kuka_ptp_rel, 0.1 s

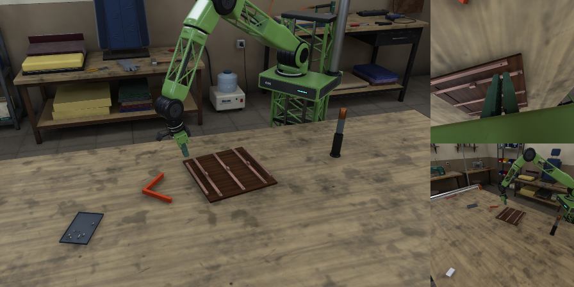R joints 5 56 93 9 44 -162, 879 -39 62, -21 13 -97, -50 -87 -1, 6. Torso joints 700. Base. Camera 1820 863 874, -68 -54 -50, -62 79 -1

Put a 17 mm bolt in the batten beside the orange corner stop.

PTP_REL {A1 0.03, A2 0.18, A3 0.05, A4 0.03, A5 -0.22, A6 -0.07}
GRIP(0.1)
